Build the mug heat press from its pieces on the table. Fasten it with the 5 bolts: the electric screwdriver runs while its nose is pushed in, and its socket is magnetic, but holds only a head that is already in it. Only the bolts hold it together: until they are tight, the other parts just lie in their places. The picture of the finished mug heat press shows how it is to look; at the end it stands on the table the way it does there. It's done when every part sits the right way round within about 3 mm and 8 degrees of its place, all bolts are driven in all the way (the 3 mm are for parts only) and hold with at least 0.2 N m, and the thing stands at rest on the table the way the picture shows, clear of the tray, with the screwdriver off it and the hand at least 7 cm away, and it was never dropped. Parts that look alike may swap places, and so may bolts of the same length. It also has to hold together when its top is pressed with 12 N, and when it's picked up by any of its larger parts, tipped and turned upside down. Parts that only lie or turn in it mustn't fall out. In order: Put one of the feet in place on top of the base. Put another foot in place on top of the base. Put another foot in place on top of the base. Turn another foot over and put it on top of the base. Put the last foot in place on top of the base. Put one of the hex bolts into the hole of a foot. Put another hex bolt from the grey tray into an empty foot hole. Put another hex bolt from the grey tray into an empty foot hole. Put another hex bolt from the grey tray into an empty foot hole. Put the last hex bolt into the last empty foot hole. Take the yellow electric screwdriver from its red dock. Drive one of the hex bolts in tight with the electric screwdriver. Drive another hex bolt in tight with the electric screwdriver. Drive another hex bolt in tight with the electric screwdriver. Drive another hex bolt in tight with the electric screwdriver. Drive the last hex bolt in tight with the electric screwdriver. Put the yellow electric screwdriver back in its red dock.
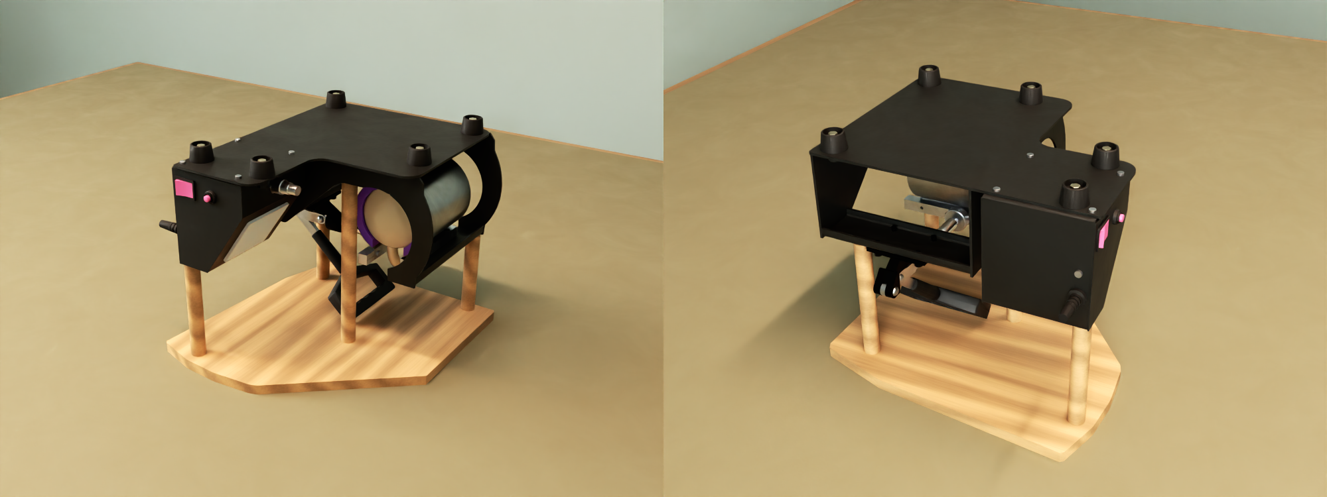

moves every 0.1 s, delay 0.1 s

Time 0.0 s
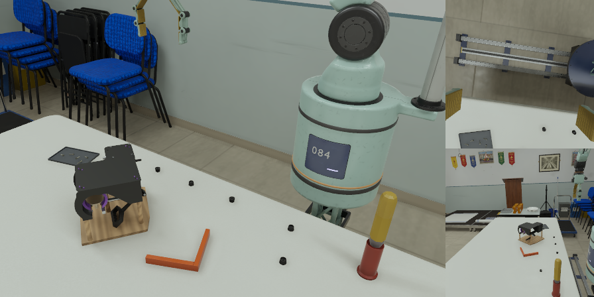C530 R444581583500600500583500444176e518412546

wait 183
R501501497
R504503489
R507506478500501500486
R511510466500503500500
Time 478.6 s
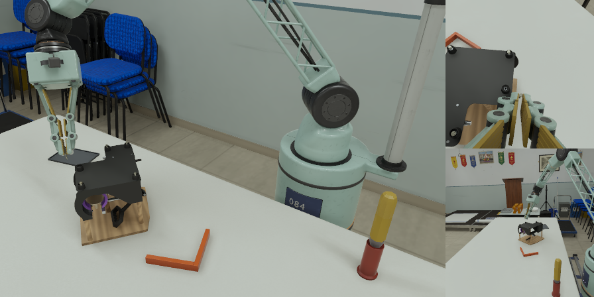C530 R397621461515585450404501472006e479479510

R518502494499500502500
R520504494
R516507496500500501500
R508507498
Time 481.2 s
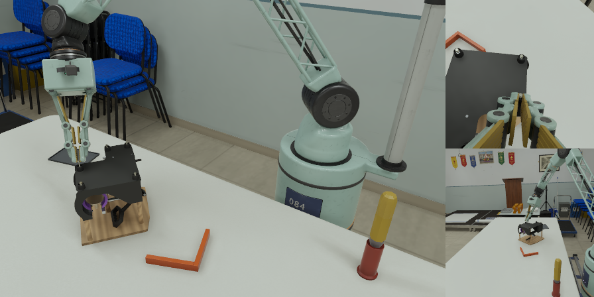C530 R405625459512586450404498472006e484475509

R500501500499500500500
R500501500499500499500
R500501500500500498500
hold
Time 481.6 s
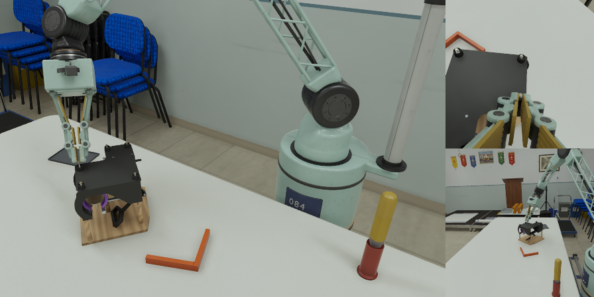C530 R405625459513585449404499472006e483476509

R500500500
R500500500501500501500
R500500500501500502500
R500500500500500502500
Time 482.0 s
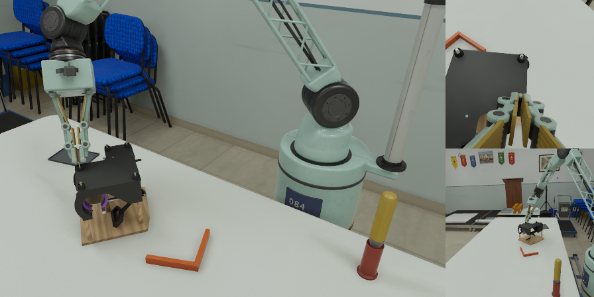C530 R405625459513586450404498472006e484475508

R500500501499500502500
R500501500498500501500
R501501500498500500500
R500501500498500499500
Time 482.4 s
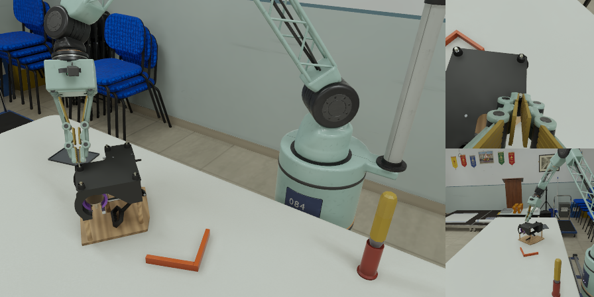C530 R405625459511585448404496472006e484475509

R500501500499500498500
R500501500500500498500
R500501500501500498500
R500500500
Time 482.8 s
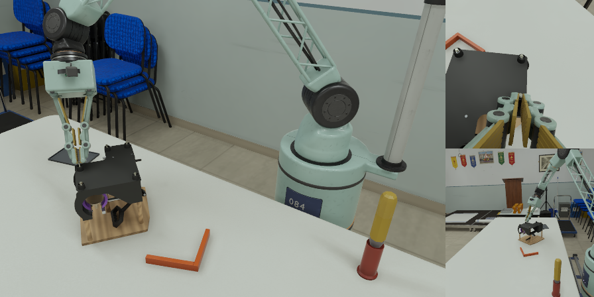C530 R405626459514584448404499472006e482476509

R500501500501500501500
hold
R500501500
R500501500
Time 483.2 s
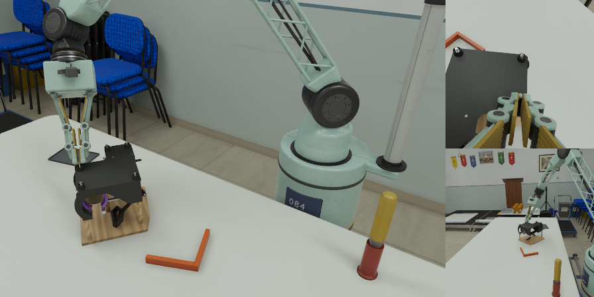C530 R405626459513585449404498472006e483476509

hold
hold
hold
hold
hold
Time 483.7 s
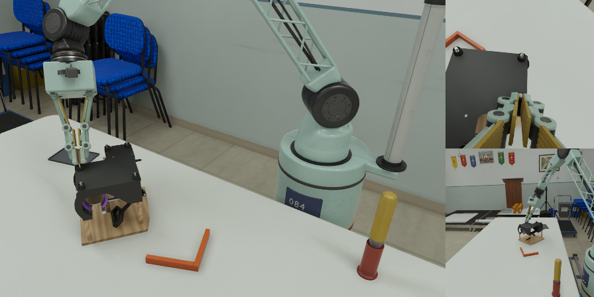C530 R405626459513585449404498472006e483476509

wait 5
R500500500500500500514
R500500500500500500508
hold
hold
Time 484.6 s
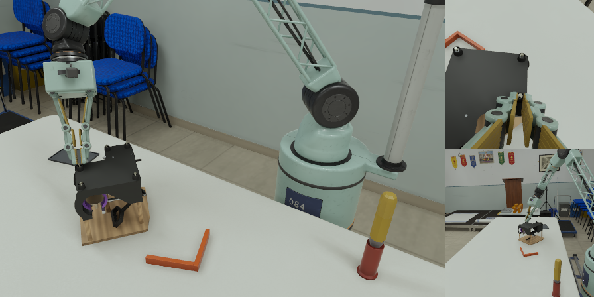C530 R405626459513585449404498472020e483476509

hold
hold
hold
hold
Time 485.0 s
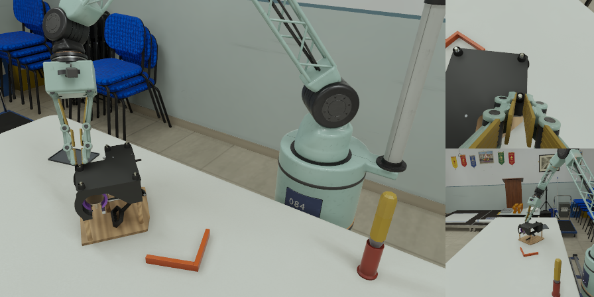C530 R405626459513585449404498472014e483476509

R500499500
R500494500
R500489500
R500485500
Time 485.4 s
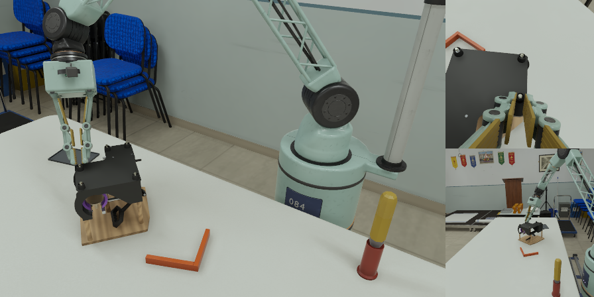C530 R405624459513585449404498472014e484475509

R499487500
R500493500
R500498500500500500500
hold
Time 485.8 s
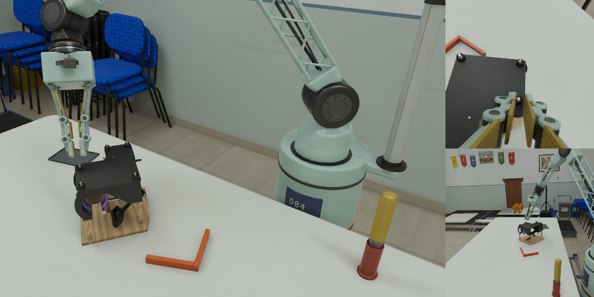C530 R405620459513585449404498473014e486474509

hold
hold
hold
hold
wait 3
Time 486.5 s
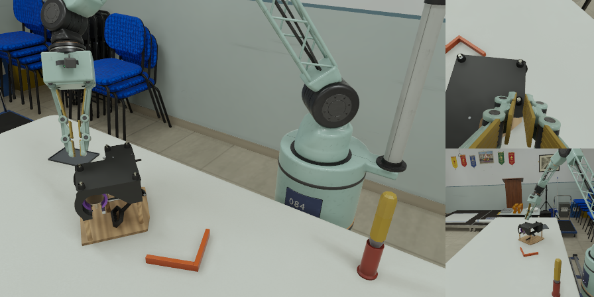C530 R405620459512585449404498473014e486474509

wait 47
R500495500
R500488500
R500483500
R500482500
R500488500
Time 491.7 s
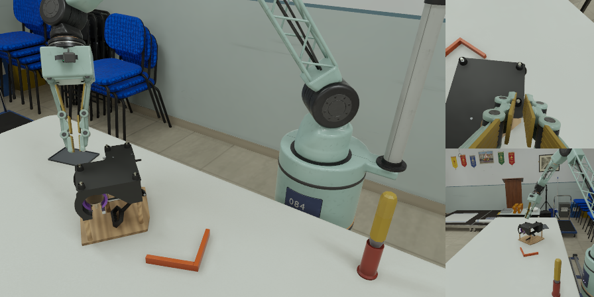C530 R405615459512585449404497473014e490471509

R500495500
hold
hold
hold
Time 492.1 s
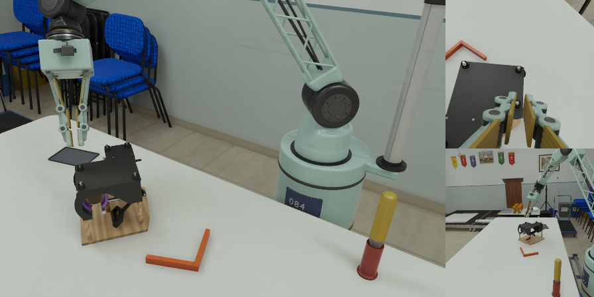C530 R405613459512585449404498473014e490471510

B500502500
B501506500
B501513500
R500500499 B500519500
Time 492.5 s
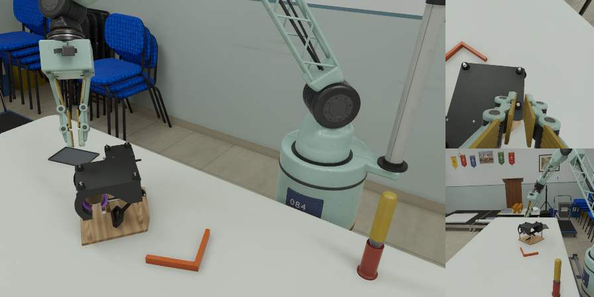C530 R406613457513585449404498473014e492471508

B500526500
B500532500
B500537500
B500542500
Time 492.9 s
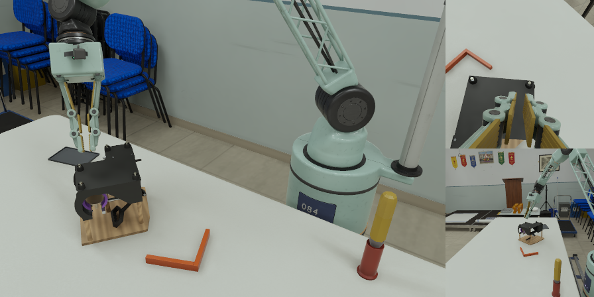C530 R417612450513585449404498472014e502471501

B500547500
B501553500
B501557500
B500560500
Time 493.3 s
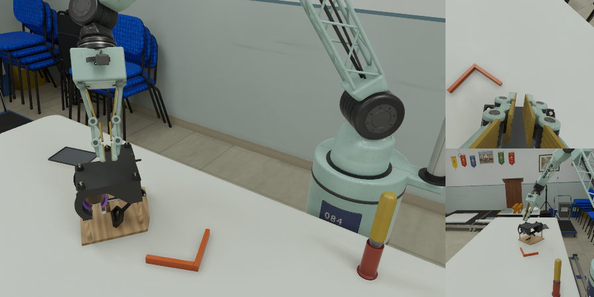C530 R435613438513585449404498472014e520471489

B500563500
B500565500
B501568500
B501570500
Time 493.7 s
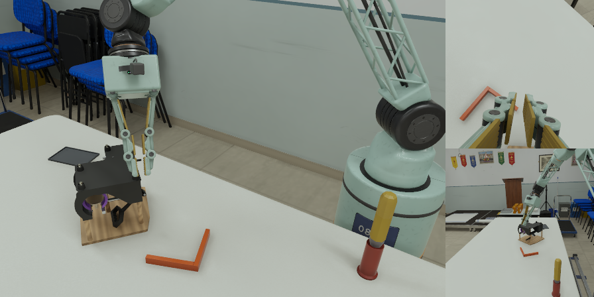C530 R458612423513585449404498473014e544471473

B500570500
B500570500
B501570500
B501570500
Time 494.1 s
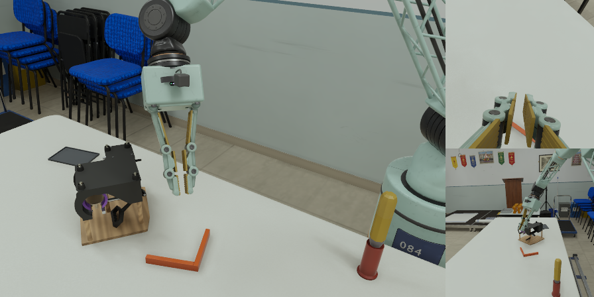C530 R483613406513585449404498473014e569471456

B500568500
B500566500
B501563500
B501560500
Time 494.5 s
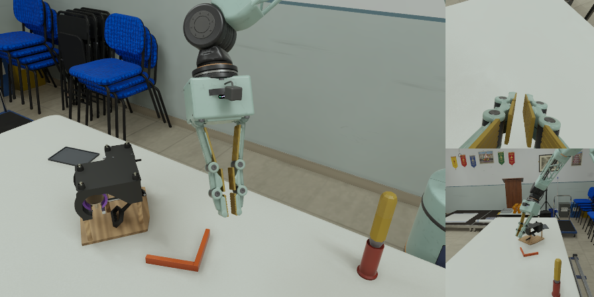C530 R507613390512585449404498473014e592471440

B500556500
B500552500
B500548500
B500543500
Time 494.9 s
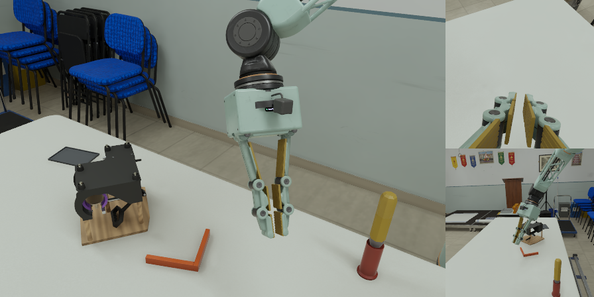C530 R526613377512585449404498473014e611471428

B500538500
B500532500
B501525500
B501519500
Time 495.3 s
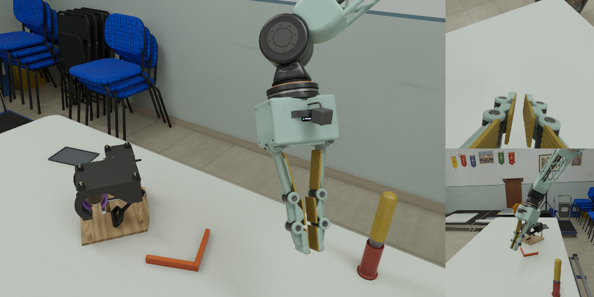C530 R537612369512585449404497473014e623471420

B500513500
B499507500
hold
hold
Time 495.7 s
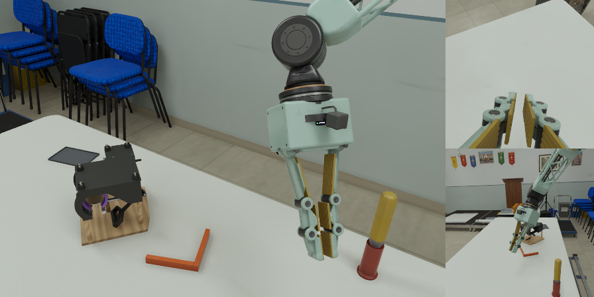C530 R540612368512585449404497473014e626471418

hold
hold
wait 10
R501499501
R504492503500499500500
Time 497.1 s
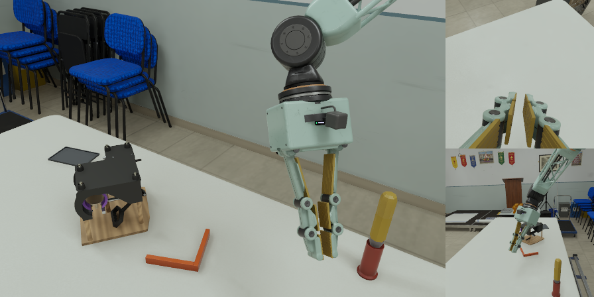C530 R540613367512585449404498473014e626471418

R509484508501497501509
R520483517503490504500
R529488525505482506519
R532493528507476508500
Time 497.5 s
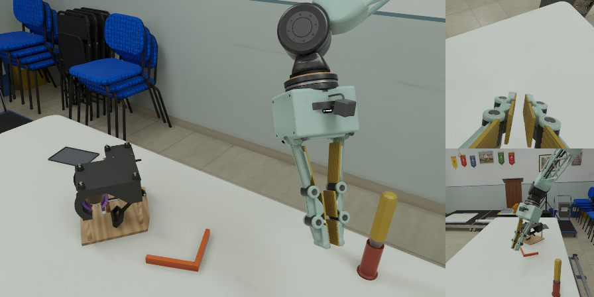C530 R546607373514587452407494463028e634466420

R529495526508473508509
R528496524509472508500
R527497524509472508509
R528496524509472509500
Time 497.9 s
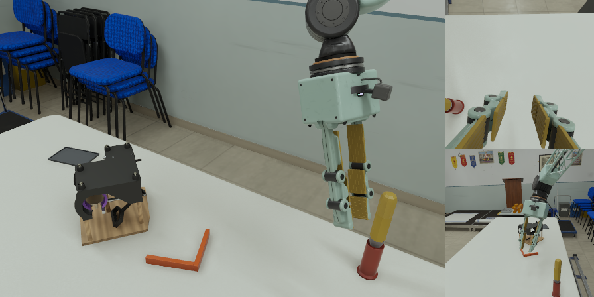C530 R558605384516593467429488431048e645460420

R528496524510472509500
R528496525510472509503
R527496525510472509500
R527496525510473509500
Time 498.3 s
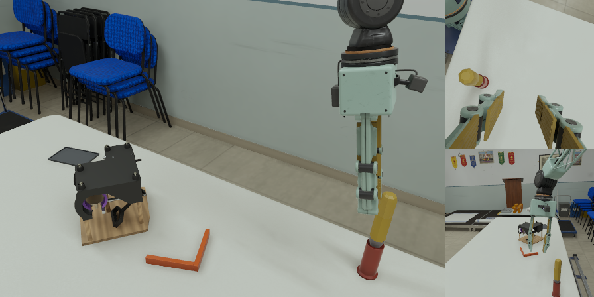C530 R570603394512598483464488407056e660454419

R527496524510473508500
R528495526509476507500
R528497526507480506500
R523502520505487504500
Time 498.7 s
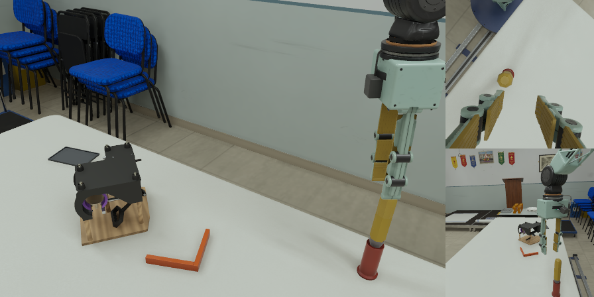C530 R582602405503600497501497400056e677448420

R514508512503494502500
R506507505502498500500
R502502502502499499500
hold
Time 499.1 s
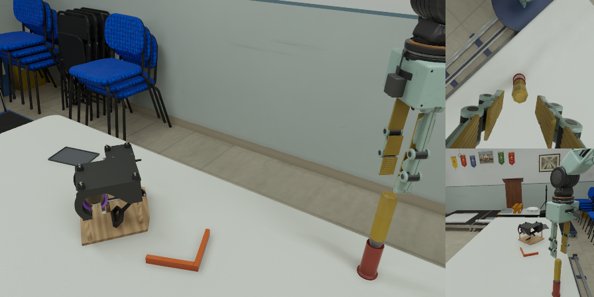C530 R587603410499600500510500401056e681448421

hold
hold
hold
hold
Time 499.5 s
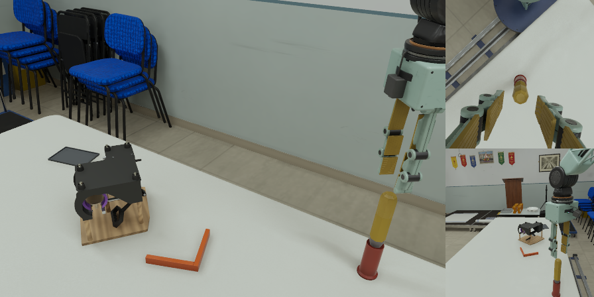C530 R587604410500600501510501401056e680448421

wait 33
R500501500500500500503
R500508499500505500503
R499518498500511500494
R499529498500517500500
R500536499500520500500
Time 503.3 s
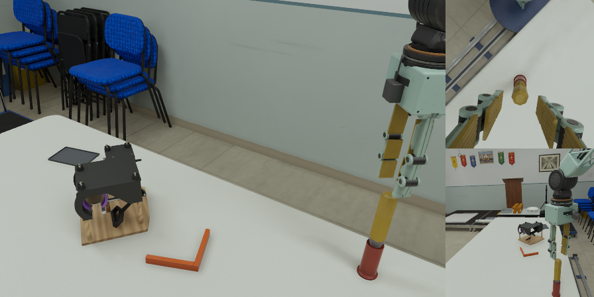C530 R587609409500600501500501400053e675449420

R500536500500516500500
R501531500
R501521500
R501511500
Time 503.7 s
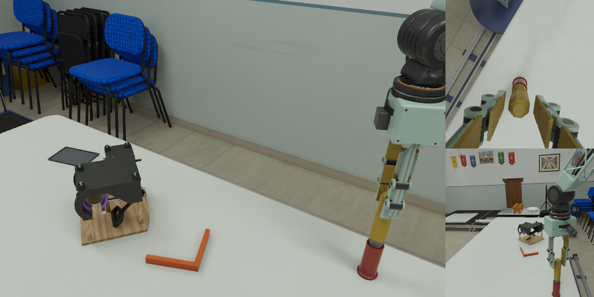C530 R587623409501600501482501402050e665452418

R500504500
R500502500
R499502500
R499501500500500501460
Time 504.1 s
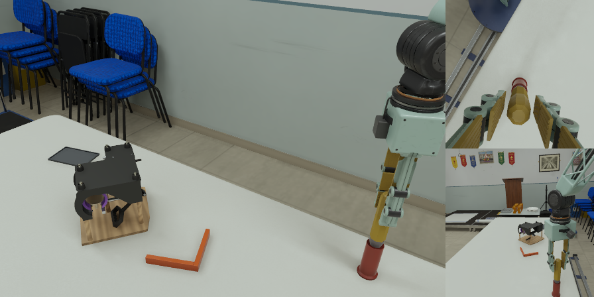C530 R587625409501600501482501402050e664452418

R500500500500500501460
R501500500500500500460
R500500500500500500462
hold
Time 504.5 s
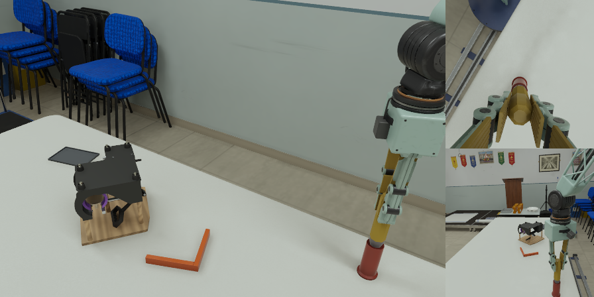C530 R587625409500600501482501402032e664452418

hold
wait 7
R500497500
R500487500
R500474500
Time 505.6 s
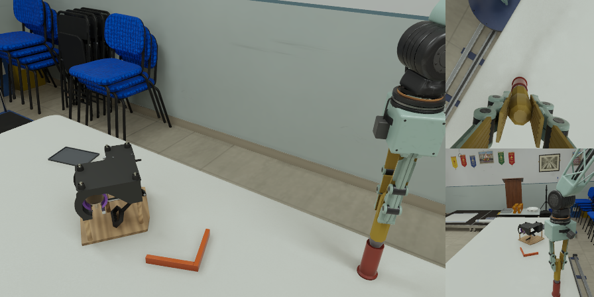C530 R587625409500600501482501402032e666452419

R500460500
R500454500
R500451500
R500456500
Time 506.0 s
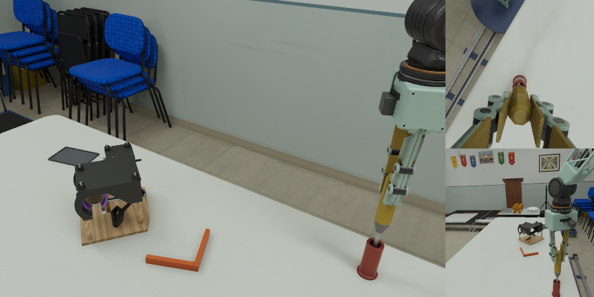C530 R587608409500600501482501402032e680448420

R500464500
R500475500
R500487500
R499496500
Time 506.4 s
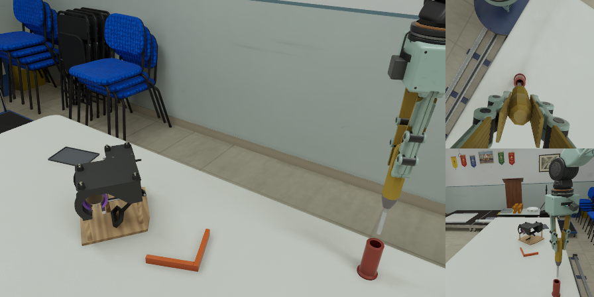C530 R587594409499600501482501402032e686447421

hold
hold
hold
hold
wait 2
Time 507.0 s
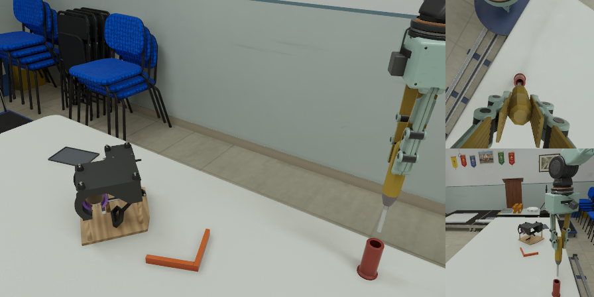C530 R587594409500600501482501402032e686447421

R500495500
R500490500
R500491500
hold
hold
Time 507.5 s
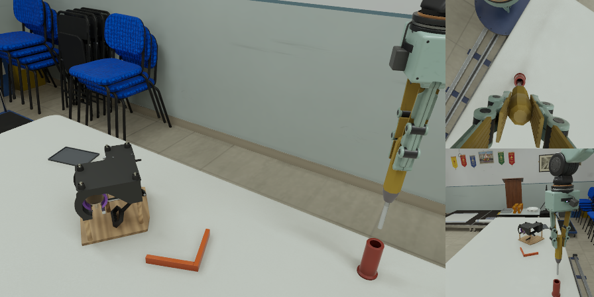C530 R587592409500600501482501402032e687446421

hold
hold
B500497500
B500489500
B500479500
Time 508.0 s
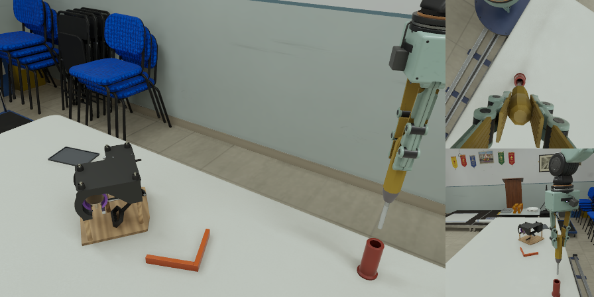C530 R586592409499600501482501402032e686446422

R499499500499500499500 B500469500
B500460500
B500452500
R500499501 B500445500
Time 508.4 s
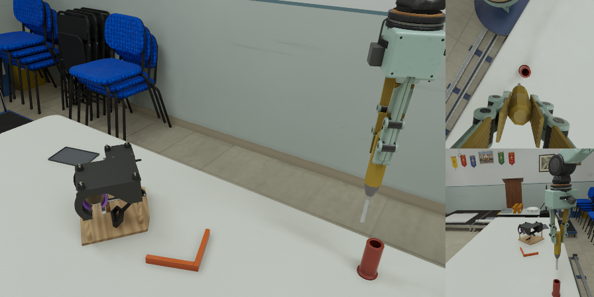C530 R574592417500600501482501402032e673446431

B499440500
B499437500
B500436500
B500435501
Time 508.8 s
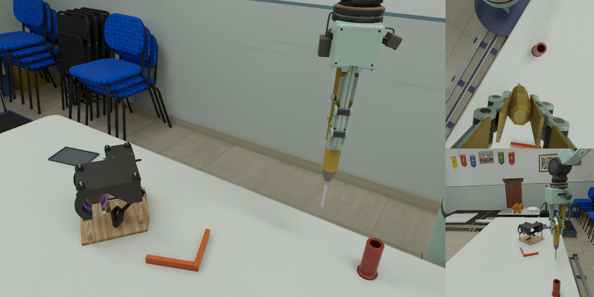C530 R553592431500600500482500402032e651446446

B499435501
B499438500
B500443500
B500449500
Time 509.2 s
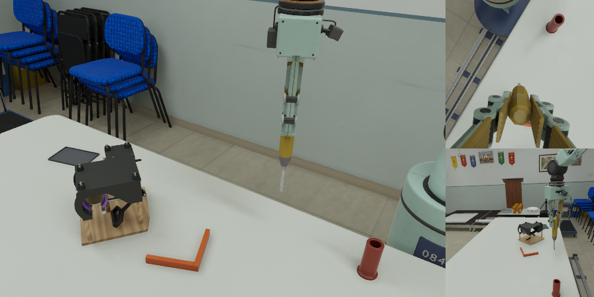C530 R530592447500600500482500402032e628446461

B500456500
B500463500
B499473500
R500498500501500501500 B499483500
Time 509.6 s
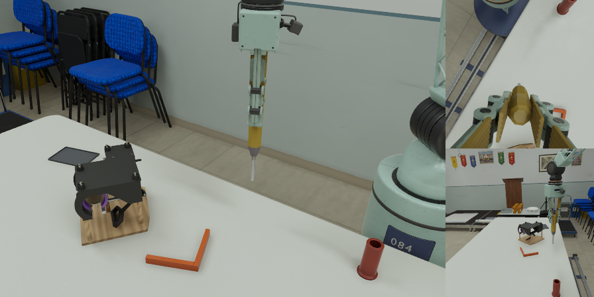C530 R515592456501600500482500402032e615447470

B500493500
hold
R501499500
hold
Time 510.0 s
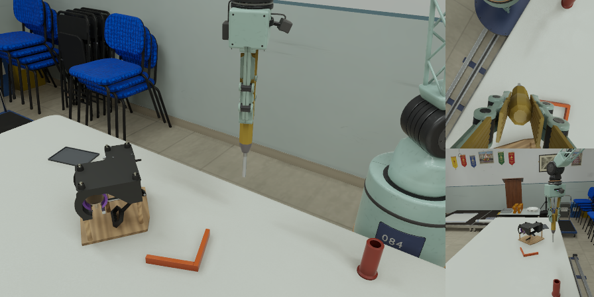C530 R513592458500600501482501402032e614446470

hold
hold
hold
hold
